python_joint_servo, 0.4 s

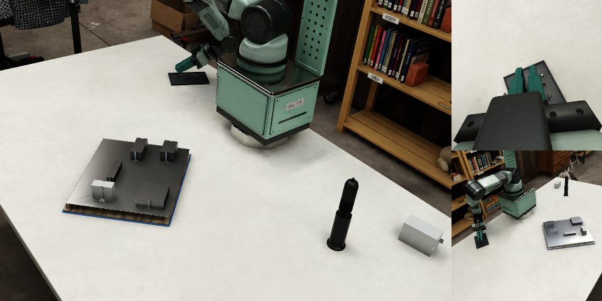R joints 76 77 -38 124 -54 -94 11, 11 -455 809, 62 -53 -57, -65 -76 0, 10. Camera 1040 1033 1687, -54 -62 -57, -78 62 7
arm.servo_j([1.326, 1.339, -0.655, 2.171, -0.937, -1.637, 0.184])
arm.gripper.move(0.010)

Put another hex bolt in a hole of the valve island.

arm.servo_j([1.322, 1.372, -0.619, 2.125, -0.899, -1.609, 0.191])
